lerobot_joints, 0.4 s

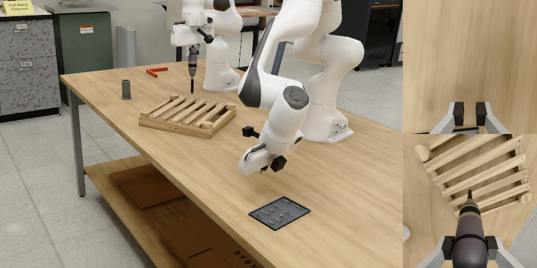R joints 22 -11 22 138 6 51 -60, 396 -34 279, 0 1 -100, 98 18 0, 35. L joints -22 28 -10 119 31 53 43, 525 599 75, -4 -42 -91, -99 -12 10, 14. Camera 1286 1488 658, -49 -79 -38, -86 52 3
{"right_j1.pos": 22.0, "right_j2.pos": -10.8, "right_j3.pos": 21.7, "right_j4.pos": 138.5, "right_j5.pos": 5.6, "right_j6.pos": 51.0, "right_j7.pos": -60.3, "right_grip.pos": 43, "left_j1.pos": -22.2, "left_j2.pos": 28.5, "left_j3.pos": -10.3, "left_j4.pos": 119.3, "left_j5.pos": 31.4, "left_j6.pos": 53.0, "left_j7.pos": 42.9, "left_grip.pos": 17}

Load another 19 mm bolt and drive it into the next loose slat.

{"right_j1.pos": 22.2, "right_j2.pos": -23.2, "right_j3.pos": 14.4, "right_j4.pos": 151.8, "right_j5.pos": 7.2, "right_j6.pos": 50.6, "right_j7.pos": -61.5, "right_grip.pos": 0, "left_j1.pos": -16.8, "left_j2.pos": 34.2, "left_j3.pos": -17.7, "left_j4.pos": 115.7, "left_j5.pos": 22.8, "left_j6.pos": 36.2, "left_j7.pos": 51.6, "left_grip.pos": 17}
